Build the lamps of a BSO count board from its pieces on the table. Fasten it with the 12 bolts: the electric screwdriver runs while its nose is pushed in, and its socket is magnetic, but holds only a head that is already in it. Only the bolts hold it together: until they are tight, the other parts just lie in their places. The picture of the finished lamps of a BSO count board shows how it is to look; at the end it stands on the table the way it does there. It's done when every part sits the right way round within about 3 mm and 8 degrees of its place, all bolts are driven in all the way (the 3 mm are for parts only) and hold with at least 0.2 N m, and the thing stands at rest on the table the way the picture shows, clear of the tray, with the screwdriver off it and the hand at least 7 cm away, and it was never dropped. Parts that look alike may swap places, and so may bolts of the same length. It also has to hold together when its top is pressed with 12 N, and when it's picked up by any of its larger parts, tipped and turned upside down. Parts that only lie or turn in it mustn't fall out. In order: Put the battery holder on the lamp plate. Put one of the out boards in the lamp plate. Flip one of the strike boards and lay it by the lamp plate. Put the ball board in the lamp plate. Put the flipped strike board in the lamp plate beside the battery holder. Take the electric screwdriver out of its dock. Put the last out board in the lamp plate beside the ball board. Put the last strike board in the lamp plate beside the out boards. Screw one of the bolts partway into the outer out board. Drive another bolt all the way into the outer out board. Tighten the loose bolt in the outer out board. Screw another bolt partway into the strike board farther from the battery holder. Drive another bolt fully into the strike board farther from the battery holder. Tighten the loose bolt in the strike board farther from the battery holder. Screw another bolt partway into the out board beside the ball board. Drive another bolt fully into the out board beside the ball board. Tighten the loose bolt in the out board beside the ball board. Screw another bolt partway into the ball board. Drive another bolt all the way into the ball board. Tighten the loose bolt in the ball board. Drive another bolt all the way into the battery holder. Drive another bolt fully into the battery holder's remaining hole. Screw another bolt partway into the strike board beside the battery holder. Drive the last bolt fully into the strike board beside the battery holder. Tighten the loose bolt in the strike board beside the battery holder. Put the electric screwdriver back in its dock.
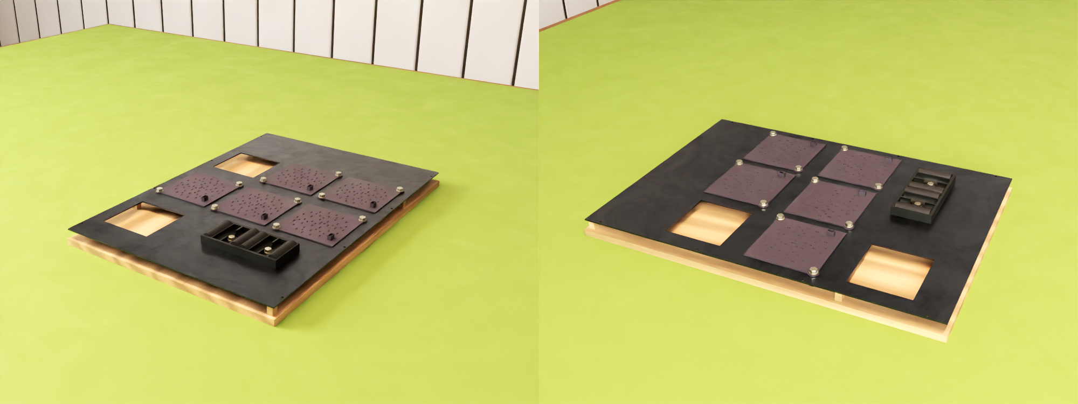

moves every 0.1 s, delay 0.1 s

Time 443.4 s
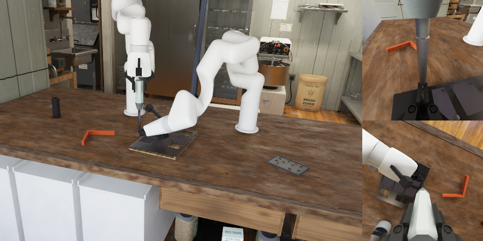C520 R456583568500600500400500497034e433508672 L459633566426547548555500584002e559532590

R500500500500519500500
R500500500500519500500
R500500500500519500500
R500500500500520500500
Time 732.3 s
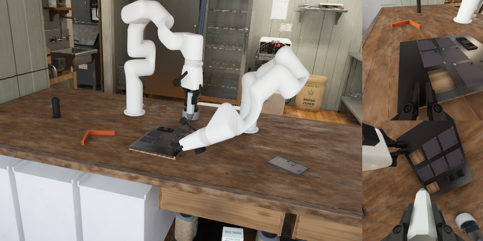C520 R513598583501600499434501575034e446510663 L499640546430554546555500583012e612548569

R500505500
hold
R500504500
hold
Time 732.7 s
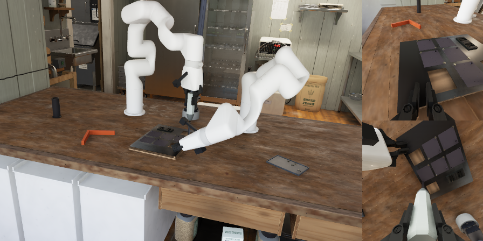C520 R513598583500600499434501575034e447510663 L499640546430554546555500583012e612548569

hold
hold
hold
hold
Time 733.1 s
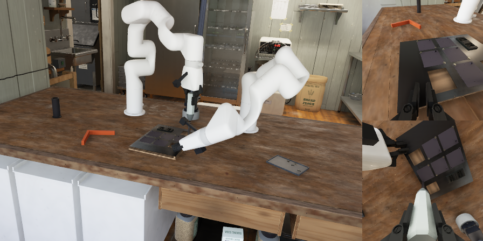C520 R513598583500600499434501575034e447510663 L499640546430554546555500583012e612548569

hold
hold
hold
hold
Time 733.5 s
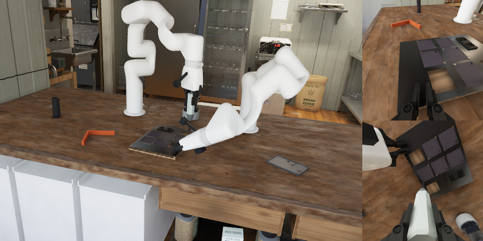C520 R513598583500600499434501575034e447510663 L499640546430554546555500583012e612548569

hold
hold
hold
hold
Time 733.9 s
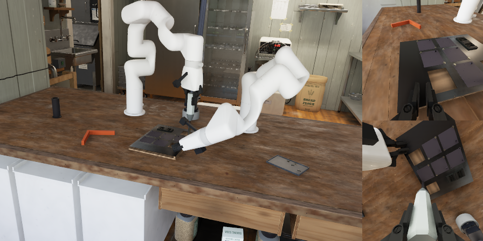C520 R513598583500600499434501575034e447510663 L499640546430554546555500583012e612548569

hold
hold
hold
hold
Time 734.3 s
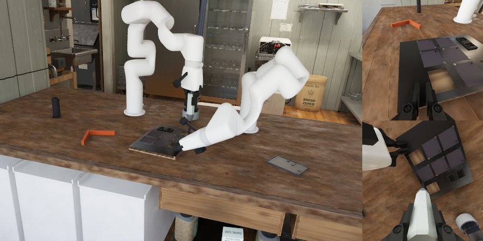C520 R513599583500600499434501575034e447510663 L499640546430554546555500583012e612548569

hold
hold
hold
hold
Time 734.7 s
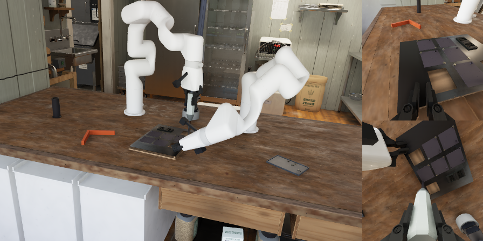C520 R513599583500600499434501575034e447510663 L499640546430554546555500583012e612548569

R500503500
hold
R500503500
R500504500
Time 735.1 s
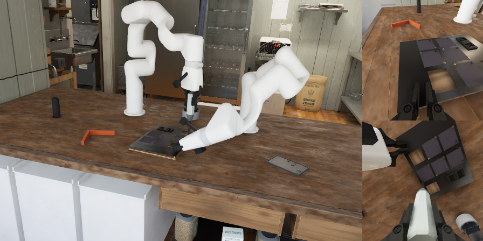C520 R513599583500600499434501575034e447510663 L499640546430554546555500583012e612548569

hold
R500504501
R500504501
hold
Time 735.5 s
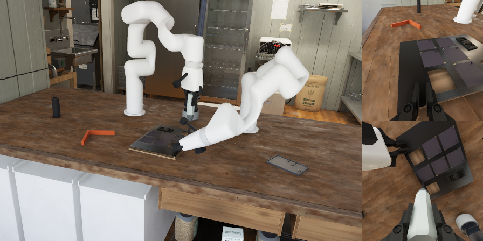C520 R513599583500600499434501575034e447510663 L499640546430554546555500583012e612548569

R500504500
hold
hold
hold
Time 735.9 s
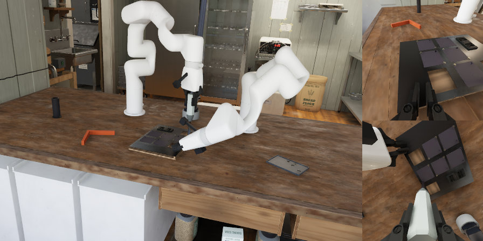C520 R513599583500600499434501575034e447510663 L499640546430554546555500583012e612548569

hold
hold
hold
hold
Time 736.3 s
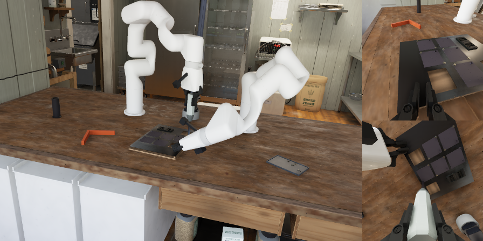C520 R513599583500600499434501575034e447510662 L499640546430554546555500583012e612548569

hold
hold
hold
hold
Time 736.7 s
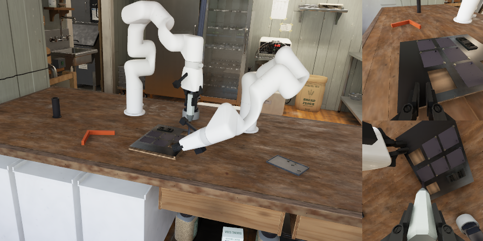C520 R513599583500600499434501575034e447510662 L499640546430554546555500583012e612548569

hold
hold
hold
hold
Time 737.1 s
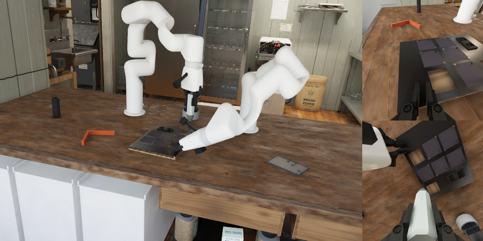C520 R513599583500600499434501575034e447510662 L499640546430554546555500583012e612548569

hold
hold
hold
hold
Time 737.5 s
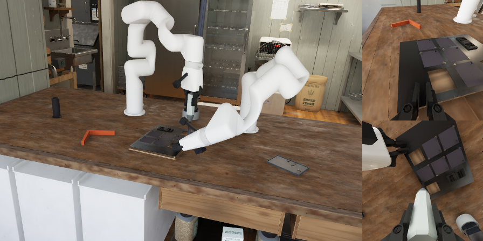C520 R513599583500600499434501575034e447510662 L499640546430554546555500583012e612548569

R499502500
R499500500
R499499500
R500498500
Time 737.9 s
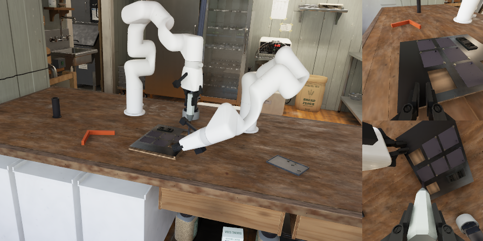C520 R513599583501600499434501575034e447510663 L499640546430554546555500583012e612548569

R500497500
R500496500
R500493500
R499490499
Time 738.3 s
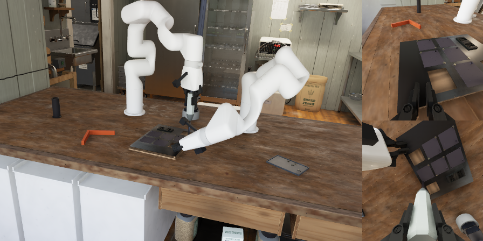C520 R513598583501600499434502575034e446510663 L499640546430554546555500583012e612548569

R497486498
R492487495
R482493491
R474496487
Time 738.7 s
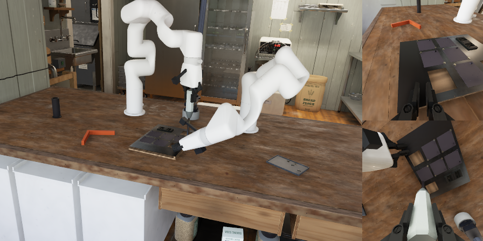C520 R510594582500600499434501575034e445509664 L499640546430554546555500583012e612548569

R471499487
R472499487
R478500489
R484501493
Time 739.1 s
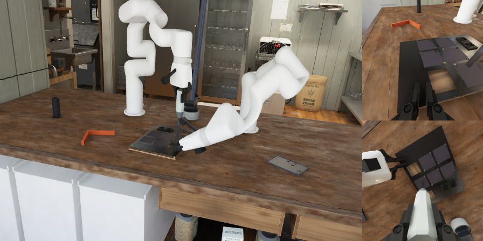C520 R498594576501600499434501575034e443509665 L499640546430554546555501583012e612548569

R491505497
R497504499
R500503500
hold
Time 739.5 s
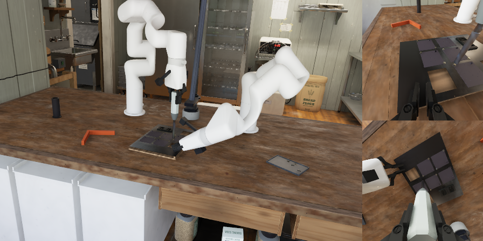C520 R495596575500600499434501575034e443509665 L499640546430554546555500583012e612548569

hold
hold
hold
hold
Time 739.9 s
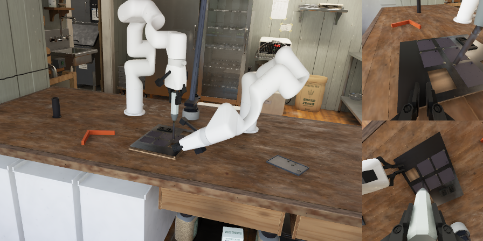C520 R495596575500600499434501575034e443509665 L499640546430554546555500583012e612548569

hold
hold
hold
hold
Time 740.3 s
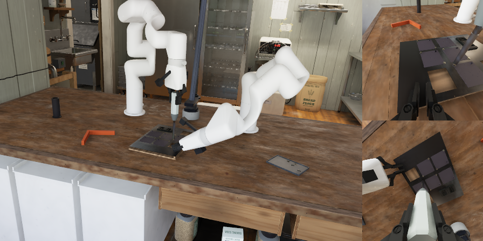C520 R495596575500600499434501575034e443509665 L499640546430554546555500583012e612548569

hold
hold
hold
R500500500
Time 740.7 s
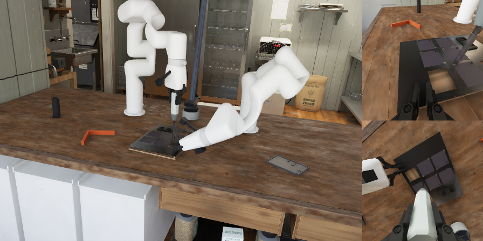C520 R495596575500600499434501575034e443509665 L499640546430554546555500583012e612548569

R500501500
R500502500
hold
R500500500
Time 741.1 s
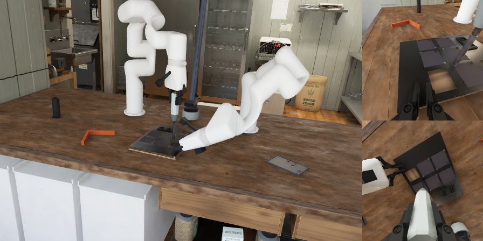C520 R495597575500600499434501575034e443509665 L499640546430554546555500583012e612548569

hold
hold
R500500501
hold
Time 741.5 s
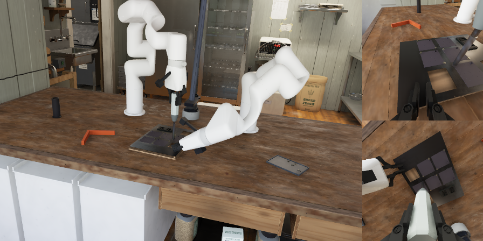C520 R495597575500600499434501575034e443509665 L499640546430554546555500583012e612548569

hold
hold
hold
R500500500
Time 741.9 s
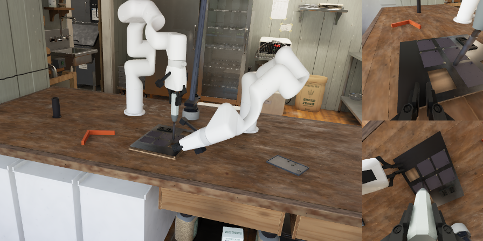C520 R495597575500600499434501575034e443509665 L499640546430554546555500583012e612548569

R500501500
R500502500
R500504500
R500506500
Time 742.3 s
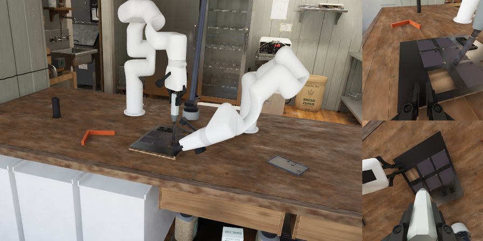C520 R495597575500600499434501575034e443509665 L499640546430554546555500583012e612548569

R500506500
R499506501
R499506501
hold
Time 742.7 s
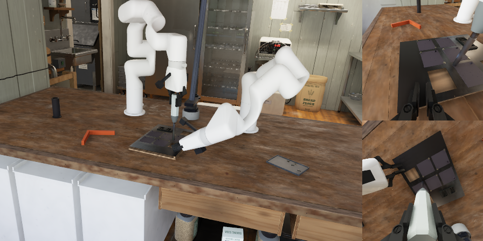C520 R495599575500600499434501575034e443509664 L499640546430554546555501583012e612548569

hold
hold
hold
hold
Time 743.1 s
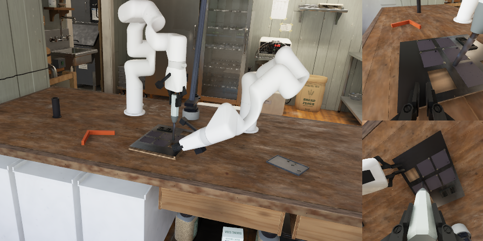C520 R495599575500600499434501575034e443509664 L499640546430554546555501583012e612548569

hold
R499505500
hold
hold
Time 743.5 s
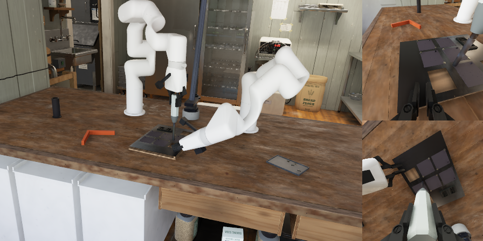C520 R495599575500600499434501575034e443509664 L499640546430554546555501583012e612548569

hold
hold
hold
hold
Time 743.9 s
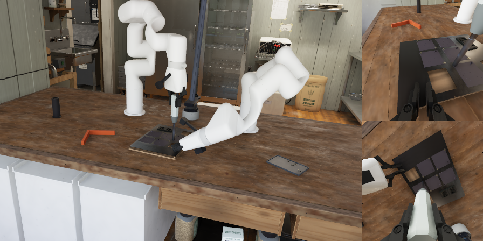C520 R495599575500600499434501575034e443509664 L499640546430554546555501583012e612548569

hold
hold
hold
hold
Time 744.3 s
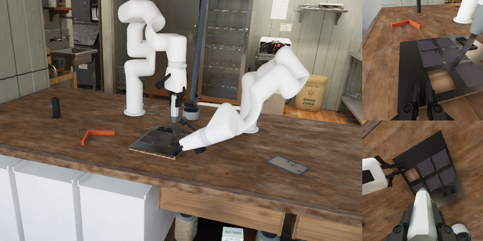C520 R495599575500600499434501575034e443509664 L499640546430554546555501583012e612548569

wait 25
R500503501
R500502501
R500500501
R500499500
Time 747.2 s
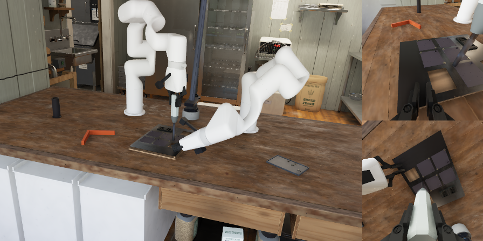C520 R495599575500600499434501575034e443509664 L499640546430554546555501583012e612548569

R500498500
R499496500
R499494500
R500491499 L501504500
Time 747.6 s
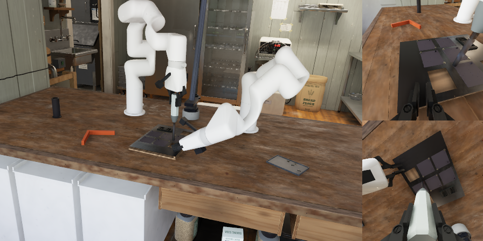C520 R495598575501600499434501575034e443509665 L499640546430554546555500583012e612548569

R500485499 L505498498500499499500
R500481501 L510490494500497498497
R500474500 L515479488499492495500e506474518
R500471500 L518473486498487492500
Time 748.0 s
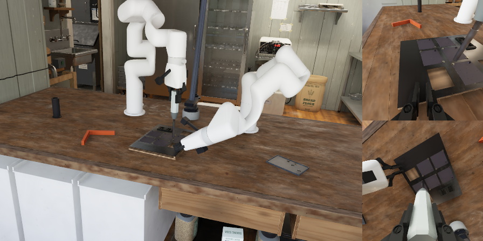C520 R495592575500600499434501575034e442509667 L502637544429556543552499585009e614542573

R500473500 L520475485497480489500
R501476499 L523478485496474486500
R501482499 L522479486496473485500e483454548
R500489500 L523482486498472485500
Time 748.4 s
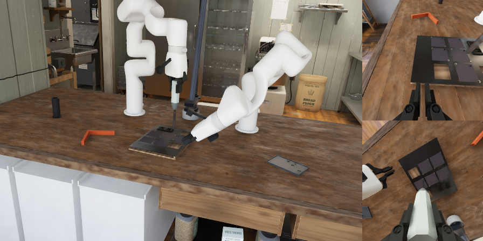C520 R495581575500600499434501575034e441509668 L511627538431570517522497598008e612523591

L524483487499472484500
R500497500 L525484488500471484500
L525486489502472484500
L527488489505471484500
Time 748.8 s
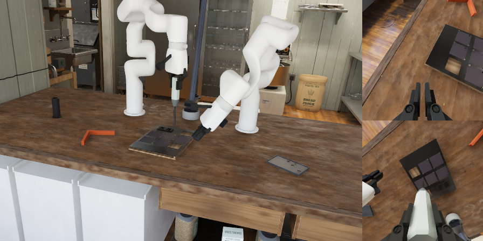C520 R495579575500600499434501575034e441509668 L522620532448585490478497597008e595510613

L527489489506472486500
L529490491507472486500
L532493492509472487500
L532496493510473488500
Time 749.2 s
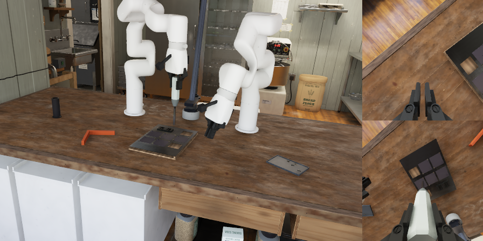C520 R495579575500600499434501575034e441509668 L534615528474595482439498579008e587509623

L537499494512471489500
L537499496512471490500
L540500498513471492500e518503482
L541500499514472494500
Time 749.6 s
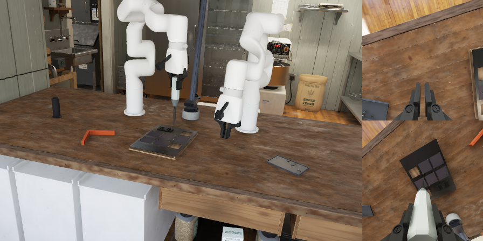C520 R495579575500600499434501575034e441509668 L551615525495600493411499545008e593509617

L545501502515472496500
L550501505515472497500
L551502508514474499500e514503492
L552503510513477500500
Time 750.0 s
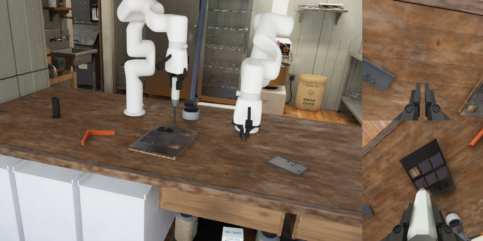C520 R495579575500600499434501575034e441509668 L571615527500599513400500504008e599511612

L550508512511480501500
L551513513509483501500
L549518516507486501500e512502498
L545520516505489501500
